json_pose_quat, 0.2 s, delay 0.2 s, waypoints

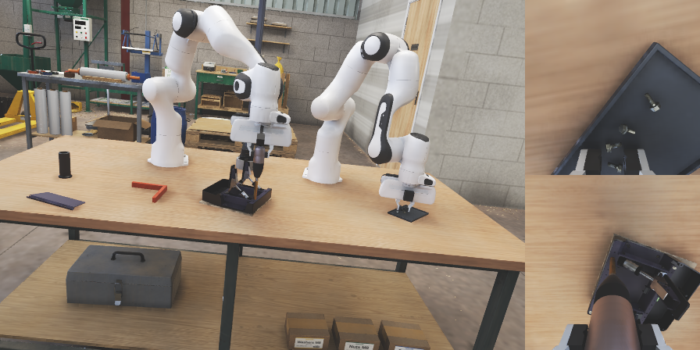R 532 53 212, 1 0 -100, -1 -100 0, 37. L 387 628 20, 0 0 -100, 19 98 0, 17. Camera 1781 46 527, -95 2 -30, -1 99 10
{"right": {"position": [0.532, 0.053, 0.212], "rotation": [0.001, -1.000, 0.007, -0.007], "gripper": 0.037}, "left": {"position": [0.387, 0.628, 0.020], "rotation": [0.000, -0.097, -0.995, -0.001], "gripper": 0.017}}

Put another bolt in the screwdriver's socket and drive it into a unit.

{"right": {"position": [0.532, 0.054, 0.212], "rotation": [0.004, -1.000, 0.005, -0.008], "gripper": 0.027}, "left": {"position": [0.387, 0.628, 0.017], "rotation": [0.000, -0.094, -0.996, -0.001]}}
